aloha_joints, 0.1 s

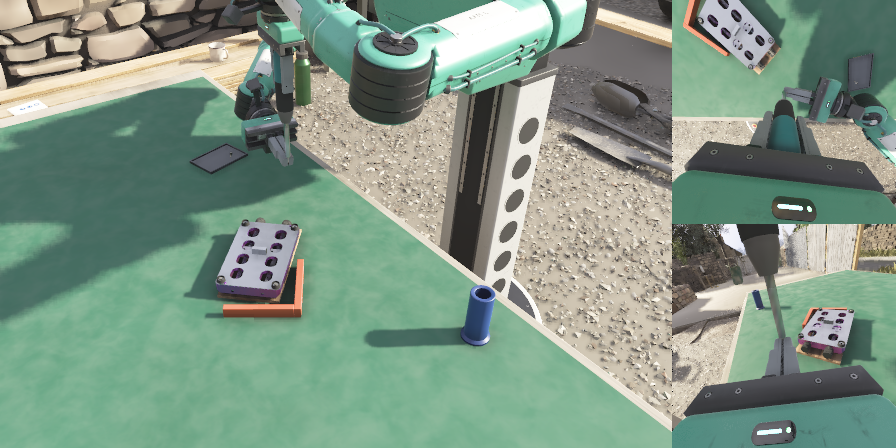R joints 9 50 -43 119 -63 32 -79, 420 -80 872, 17 97 -17, 99 -17 0, 1. L joints 88 9 -81 110 91 -99 -89, 424 -70 1042, -1 0 -100, -16 -99 0, 34. Torso joints 642. Base. Camera 975 886 1527, -46 -66 -59, -82 57 0
[1.537, 0.159, -1.406, 1.919, 1.590, -1.731, -1.549, 0.31, 0.160, 0.874, -0.742, 2.070, -1.101, 0.565, -1.376, 0.01, 0.642, 0.000, 0.000, 0.000]

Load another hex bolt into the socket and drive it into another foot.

[1.535, 0.159, -1.409, 1.919, 1.587, -1.729, -1.549, 0.22, 0.155, 0.870, -0.737, 2.069, -1.093, 0.568, -1.385, 0.00, 0.642, 0.000, 0.000, 0.000]
